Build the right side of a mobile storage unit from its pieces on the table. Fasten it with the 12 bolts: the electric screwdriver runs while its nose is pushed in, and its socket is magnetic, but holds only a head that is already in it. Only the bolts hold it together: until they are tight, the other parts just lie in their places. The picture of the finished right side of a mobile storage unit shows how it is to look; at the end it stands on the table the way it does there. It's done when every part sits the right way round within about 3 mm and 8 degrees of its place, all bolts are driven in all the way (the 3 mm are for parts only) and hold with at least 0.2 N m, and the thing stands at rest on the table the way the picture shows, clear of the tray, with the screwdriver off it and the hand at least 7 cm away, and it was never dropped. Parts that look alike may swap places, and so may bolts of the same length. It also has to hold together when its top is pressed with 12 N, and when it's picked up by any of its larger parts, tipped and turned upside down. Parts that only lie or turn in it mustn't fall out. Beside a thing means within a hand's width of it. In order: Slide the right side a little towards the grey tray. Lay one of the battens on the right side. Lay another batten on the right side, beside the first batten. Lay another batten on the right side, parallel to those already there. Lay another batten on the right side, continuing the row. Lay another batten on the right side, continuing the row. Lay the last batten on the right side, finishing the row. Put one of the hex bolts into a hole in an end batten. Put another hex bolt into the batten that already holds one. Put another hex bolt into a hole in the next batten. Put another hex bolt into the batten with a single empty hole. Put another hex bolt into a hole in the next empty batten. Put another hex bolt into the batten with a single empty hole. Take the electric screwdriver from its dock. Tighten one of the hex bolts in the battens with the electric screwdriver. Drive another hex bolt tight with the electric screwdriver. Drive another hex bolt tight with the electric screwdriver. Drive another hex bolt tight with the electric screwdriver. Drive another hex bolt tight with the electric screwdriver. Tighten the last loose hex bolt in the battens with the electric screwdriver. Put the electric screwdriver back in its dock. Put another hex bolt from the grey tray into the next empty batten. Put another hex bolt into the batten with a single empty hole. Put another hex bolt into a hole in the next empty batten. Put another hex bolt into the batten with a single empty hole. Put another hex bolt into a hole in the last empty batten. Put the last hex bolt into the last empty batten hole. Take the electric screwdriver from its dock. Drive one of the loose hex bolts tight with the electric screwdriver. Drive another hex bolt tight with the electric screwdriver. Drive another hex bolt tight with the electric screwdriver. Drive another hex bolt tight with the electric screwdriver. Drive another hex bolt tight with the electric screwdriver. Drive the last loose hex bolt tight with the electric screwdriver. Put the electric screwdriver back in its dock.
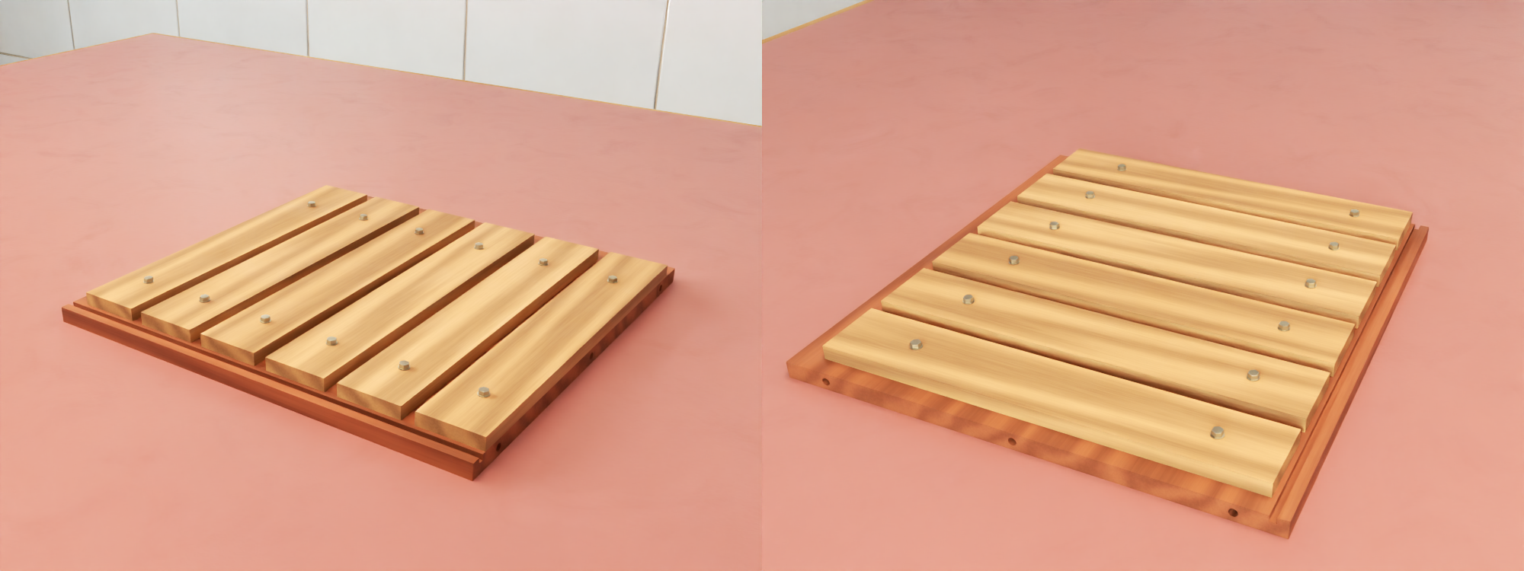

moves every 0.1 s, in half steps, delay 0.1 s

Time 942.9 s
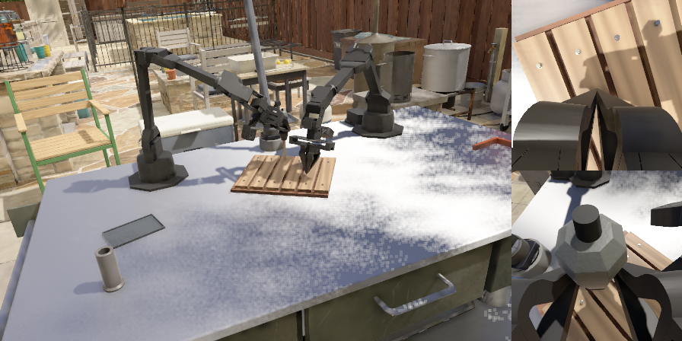C523 R518605575561569539551504414031 L531632538484597480420499561000

hold
R494514498
hold
hold
hold
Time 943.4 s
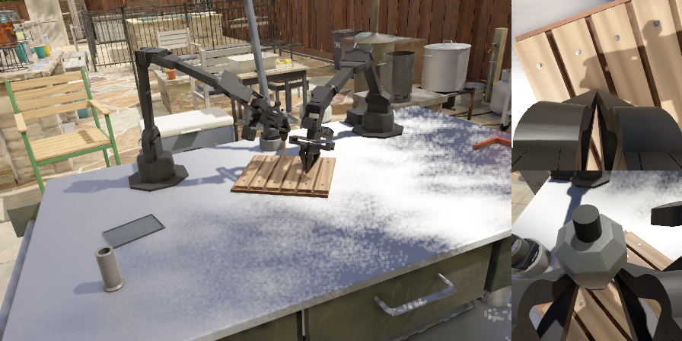C523 R518605574561569539551504414031 L531632538484597480420499561000

R494514498
hold
R494516500
hold
hold
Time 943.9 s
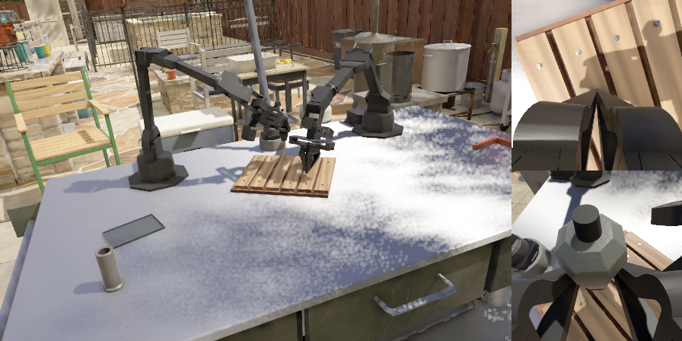C523 R518605574561569539551504414031 L531632538484597480420499561000

hold
R494516498
hold
hold
hold
